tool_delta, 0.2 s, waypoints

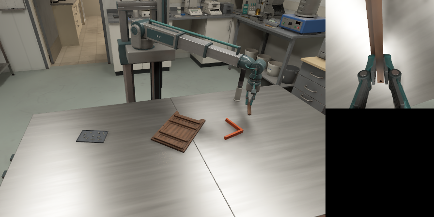R 526 675 1107, 0 100 1, -96 0 30, 11. Base. Camera 773, 0 55 84, 100 0 0

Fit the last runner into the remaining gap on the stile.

R595569499500500543489 B500499500
